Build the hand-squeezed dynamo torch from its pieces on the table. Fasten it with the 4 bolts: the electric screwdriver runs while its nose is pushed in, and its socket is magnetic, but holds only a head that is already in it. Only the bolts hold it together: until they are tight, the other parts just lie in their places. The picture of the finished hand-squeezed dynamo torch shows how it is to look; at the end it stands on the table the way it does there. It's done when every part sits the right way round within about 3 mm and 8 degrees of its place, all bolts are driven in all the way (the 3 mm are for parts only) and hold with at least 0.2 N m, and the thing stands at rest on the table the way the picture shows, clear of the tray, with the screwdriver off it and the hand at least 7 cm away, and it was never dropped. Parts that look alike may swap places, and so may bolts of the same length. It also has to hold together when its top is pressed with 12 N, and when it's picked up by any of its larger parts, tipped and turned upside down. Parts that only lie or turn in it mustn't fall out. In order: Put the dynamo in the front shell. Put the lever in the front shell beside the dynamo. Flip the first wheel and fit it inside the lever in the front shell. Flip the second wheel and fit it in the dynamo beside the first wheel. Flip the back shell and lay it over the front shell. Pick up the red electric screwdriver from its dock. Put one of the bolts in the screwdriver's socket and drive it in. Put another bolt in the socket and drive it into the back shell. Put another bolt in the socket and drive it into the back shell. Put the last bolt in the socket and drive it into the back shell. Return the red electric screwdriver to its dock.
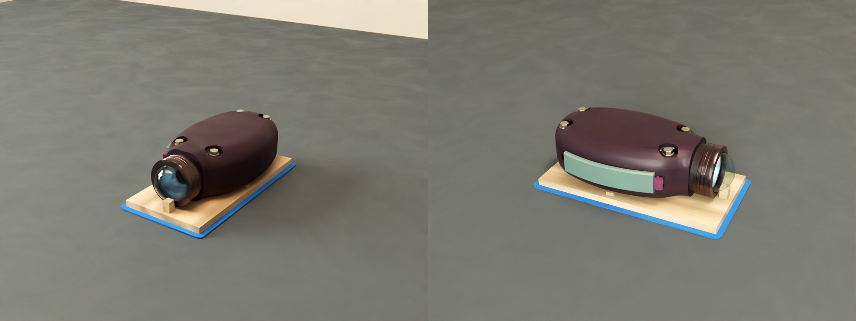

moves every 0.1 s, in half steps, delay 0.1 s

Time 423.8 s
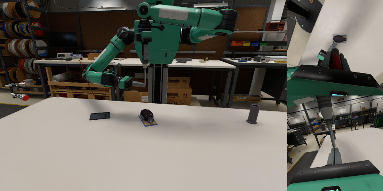C519 R503558452598510483482500402001e399560540 L502522452500600500519500402030e594480444

hold
hold
hold
hold
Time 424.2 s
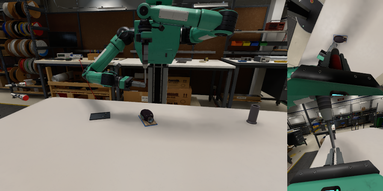C519 R503557452598510483482500402008e399560540 L502523452500600500519500402030e594480444

hold
hold
hold
hold
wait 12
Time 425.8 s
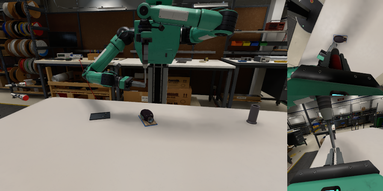C519 R503558452598510483482500402008e399560540 L502523452500600500519500402030e594480444

hold
R492498504
R478498507
R462504504500498504500 L500506502500502500500
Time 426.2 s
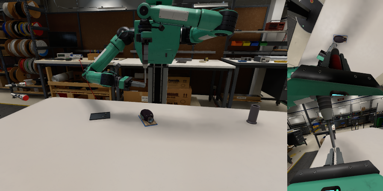C519 R502558452598510483482500402008e399560540 L502523452500600500519500402030e594480444

R452514497499492510500 L496520504500506500500
R471536480499484522500 L492538504498508500500
R506562464500478532500 L490554503498512500500
R529576458500474538500 L492566503500514500500
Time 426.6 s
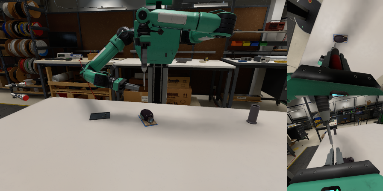C519 R494561451598518488488498401008e396556539 L501527453500600500516500401030e593483444

R536580464500474538500 L494572504500516500500
R533574478500474536500 L496572506500514500500
R530568492500478530500 L498562506500512502500
R526558500499484522500 L500552504500508502500
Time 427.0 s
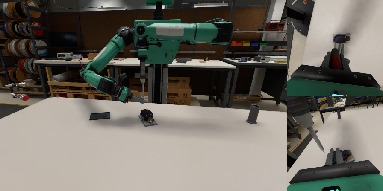C519 R501580443589545509510499401008e404554520 L499545453501600500504500400030e591491444

R524546504499490514500 L502544504
R520532503499494508500 L500532502
R516524503500498504500 L502524502
R510512501 L502512502
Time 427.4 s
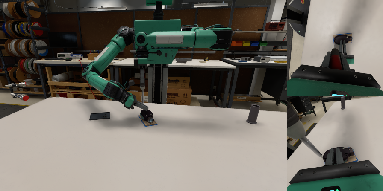C519 R506589443584553515517500402008e409554514 L499554453500600500501500400030e591497444

L502504502
hold
hold
hold
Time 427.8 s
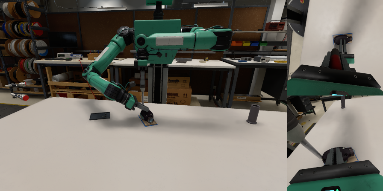C519 R507590443584553515517500401008e410555514 L499555453500600500501500400030e591498444

hold
hold
hold
hold
hold
L502496502
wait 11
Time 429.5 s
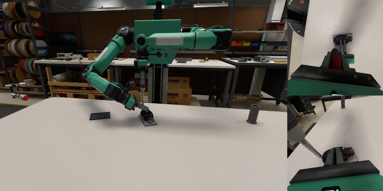C519 R507590443584553514517500401008e410555514 L499555453500600500501500400030e591498444

hold
hold
hold
hold
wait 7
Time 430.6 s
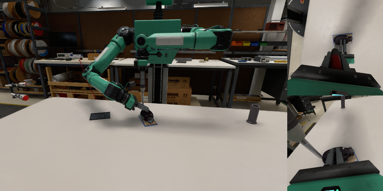C519 R507590443584553514517500401008e410555514 L499555453500600500501500400030e591498444

hold
hold
hold
hold
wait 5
